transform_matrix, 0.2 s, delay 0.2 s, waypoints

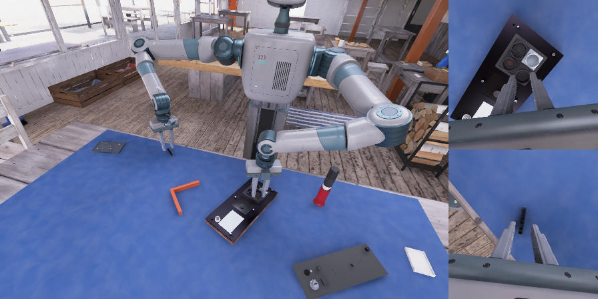R 331 -466 38, 0 -1 -100, 75 -66 0, 34. L 508 51 54, -1 1 -100, -34 94 1, 30. Base. Camera 1121 57 726, -77 -20 -61, -29 96 4
right matrix: 0.664 0.748 -0.003 0.331 0.748 -0.664 -0.006 -0.466 -0.007 0.001 -1.000 0.038; gripper: 0.034
left matrix: -0.941 -0.337 -0.011 0.508 -0.337 0.941 0.011 0.051 0.006 0.014 -1.000 0.054; gripper: 0.030
base: 0.000 0.000 0.000

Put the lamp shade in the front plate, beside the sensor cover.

right matrix: 0.658 0.753 -0.002 0.331 0.753 -0.658 0.002 -0.466 0.001 -0.003 -1.000 0.038
left matrix: -0.941 -0.337 -0.011 0.508 -0.337 0.941 0.010 0.051 0.007 0.013 -1.000 0.049; gripper: 0.000
